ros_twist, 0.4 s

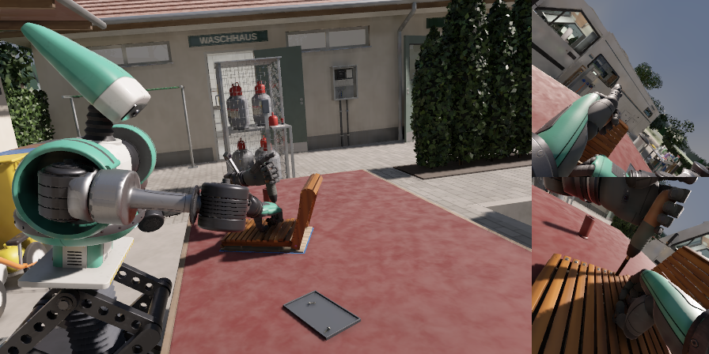R 491 208 35, 16 28 -95, 70 64 31, 0, tips 18 39 105, 18 58 108, 6 43 74, -10 40 66, -21 39 59. L 498 236 225, 5 -99 9, -96 -7 -27, 0, tips 54 -100 78, 21 -47 88, 5 -48 91, -11 -46 91, -30 -55 90. Base. Camera 361 -936 481, 11 97 -22, 99 -14 -9

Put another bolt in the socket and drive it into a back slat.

right_twist: {linear: {x: 0.000, y: 0.000, z: 0.000}, angular: {x: 0.00, y: 0.00, z: 0.00}}
right_gripper: {position: 0.001}
right_thumb: {thumb_x: 0.000, thumb_y: 0.000, thumb_z: 0.000}
right_index: {index_x: 0.000, index_y: 0.000, index_z: 0.000}
right_middle: {middle_x: 0.000, middle_y: 0.000, middle_z: 0.000}
right_ring: {ring_x: 0.000, ring_y: 0.000, ring_z: 0.000}
right_little: {little_x: 0.000, little_y: 0.000, little_z: 0.000}
left_twist: {linear: {x: -0.001, y: 0.000, z: 0.001}, angular: {x: 0.00, y: -0.01, z: 0.00}}
left_gripper: {position: 0.000}
left_thumb: {thumb_x: 0.000, thumb_y: 0.000, thumb_z: 0.000}
left_index: {index_x: 0.000, index_y: 0.003, index_z: -0.005}
left_middle: {middle_x: 0.000, middle_y: 0.000, middle_z: 0.000}
left_ring: {ring_x: 0.000, ring_y: 0.000, ring_z: 0.000}
left_little: {little_x: 0.000, little_y: 0.000, little_z: 0.000}
cmd_vel: {linear: {x: 0.000, y: 0.000}, angular: {z: -0.002}}
